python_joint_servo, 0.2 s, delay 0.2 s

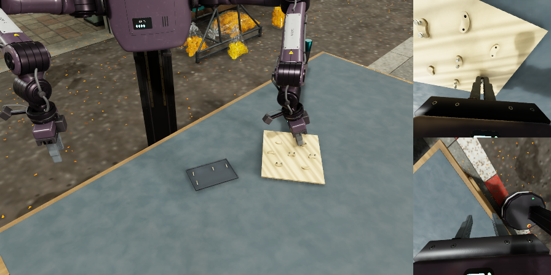R joints 113 54 -122 94 -75 12 37, 504 -331 156, 0 0 -100, -100 0 0, 44. L joints 97 54 -128 86 -66 -11 -158, 490 443 30, 3 33 -94, -98 18 3, 6. Torso joints 701. Base. Camera 1271 -79 772, -75 18 -64, 24 97 -1
right.servo_j([1.968, 0.946, -2.135, 1.635, -1.315, 0.212, 0.654])
right.gripper.move(0.044)
left.servo_j([1.688, 0.944, -2.232, 1.493, -1.155, -0.196, -2.760])
left.gripper.move(0.006)
torso.move(0.701)
base.move(0.000, 0.000, 0.000)

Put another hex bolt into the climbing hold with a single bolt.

left.servo_j([1.677, 0.936, -2.232, 1.481, -1.145, -0.195, -2.761])
left.gripper.move(0.000)
